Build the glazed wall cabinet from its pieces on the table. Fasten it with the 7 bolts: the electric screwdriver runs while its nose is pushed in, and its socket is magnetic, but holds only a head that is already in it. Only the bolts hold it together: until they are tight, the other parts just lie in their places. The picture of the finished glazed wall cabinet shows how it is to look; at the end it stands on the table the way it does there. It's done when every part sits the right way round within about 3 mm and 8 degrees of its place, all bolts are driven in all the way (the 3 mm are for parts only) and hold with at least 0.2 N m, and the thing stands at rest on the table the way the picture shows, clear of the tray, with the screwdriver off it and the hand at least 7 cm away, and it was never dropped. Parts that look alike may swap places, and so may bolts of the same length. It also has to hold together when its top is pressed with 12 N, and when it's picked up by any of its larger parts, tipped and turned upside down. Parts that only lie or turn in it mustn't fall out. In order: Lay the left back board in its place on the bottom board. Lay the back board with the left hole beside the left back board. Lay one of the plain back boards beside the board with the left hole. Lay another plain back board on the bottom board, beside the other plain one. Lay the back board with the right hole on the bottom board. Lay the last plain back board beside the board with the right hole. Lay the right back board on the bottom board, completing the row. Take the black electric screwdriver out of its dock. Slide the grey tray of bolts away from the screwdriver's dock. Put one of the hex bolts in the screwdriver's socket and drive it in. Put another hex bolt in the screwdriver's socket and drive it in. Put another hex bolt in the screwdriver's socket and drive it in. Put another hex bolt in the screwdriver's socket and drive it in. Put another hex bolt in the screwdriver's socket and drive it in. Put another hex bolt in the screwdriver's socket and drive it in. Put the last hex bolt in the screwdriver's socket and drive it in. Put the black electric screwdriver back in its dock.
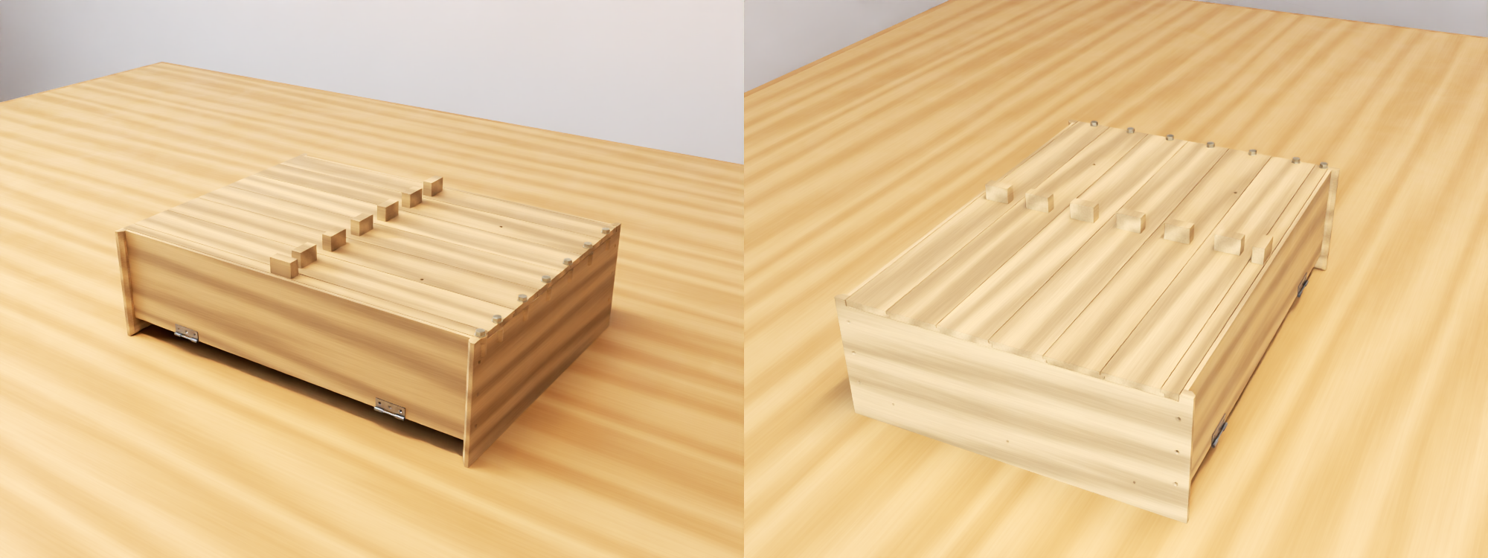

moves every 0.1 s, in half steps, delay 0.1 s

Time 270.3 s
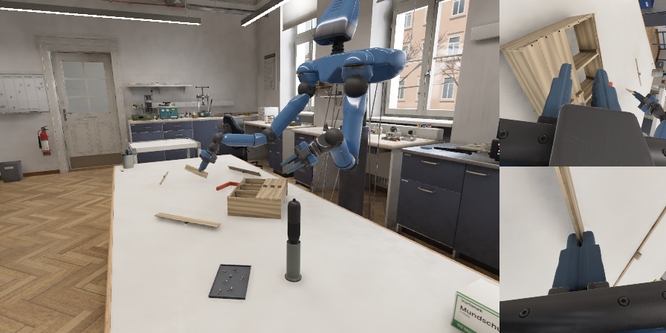C513 R420608691448585504426457447004e529558706 L532572543418556513457425550025e616577596

hold
hold
hold
hold
R500494500 L500494500
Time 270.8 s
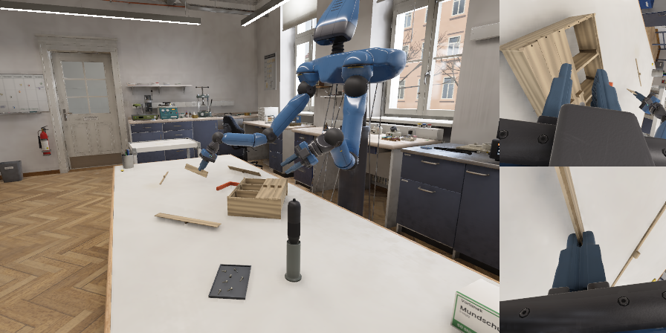C513 R420608691448585504426458447004e529557706 L532572543418556513457425550025e616577596

R500484500e500484500 L500484500e500484500
R500468500e500466500 L500470500e500468500
R502454502e500452500 L502456500e500454502
R502446502e500446500 L502446500e500446500
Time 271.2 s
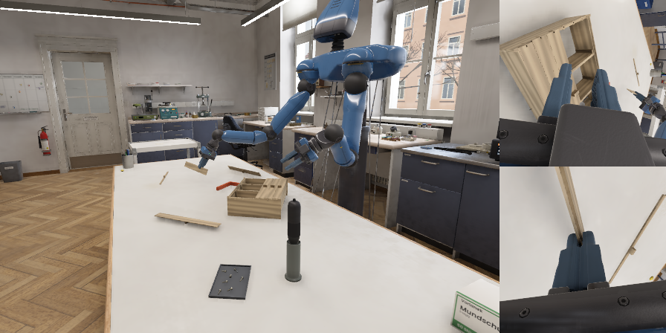C513 R420601691448585504426458447004e529552706 L532565543418556513457425550025e616571596

R502440500e500436500 L502440500e500438502
R500440500e500432500 L500440500e502432504
R500444500e500428500 L500444500e503430506
R502450500e502430500 L500450500e505430509
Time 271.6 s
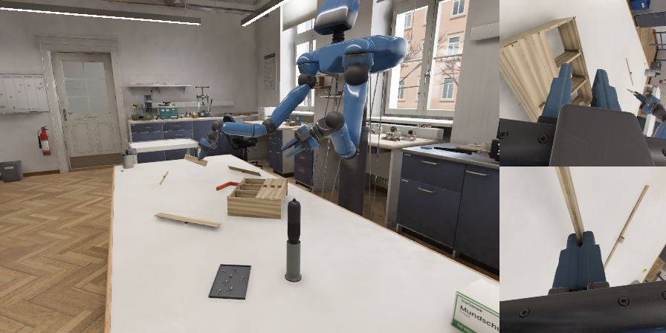C513 R420588691448586505426458447004e529541705 L532552543418556513457425550025e615560595

R502460500e504438500 L500460500e505438509
R502476500e504452500 L500474500e505452511
hold
hold
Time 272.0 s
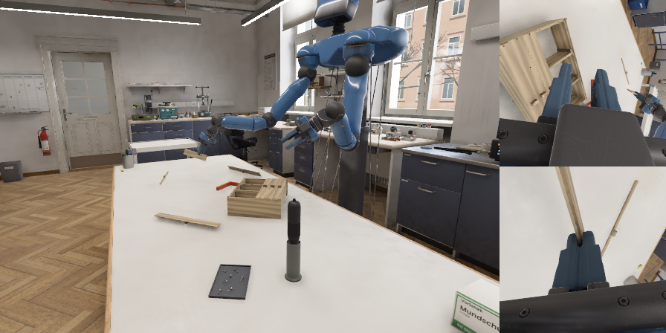C513 R420582691448585504426458447004e529533705 L532546543418556513457425551025e616552596

hold
hold
hold
hold
